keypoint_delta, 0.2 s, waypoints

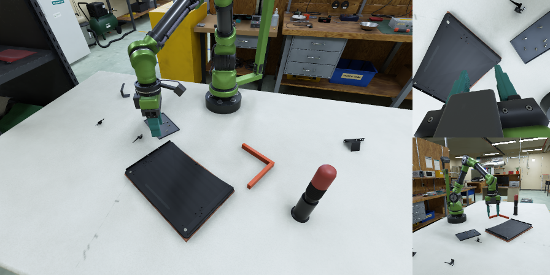R -167 405 481, -2 100 -5, -11 5 99, 51. Camera 542, -2 69 73, 100 2 0

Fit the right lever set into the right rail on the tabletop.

R470520528486501499514499509
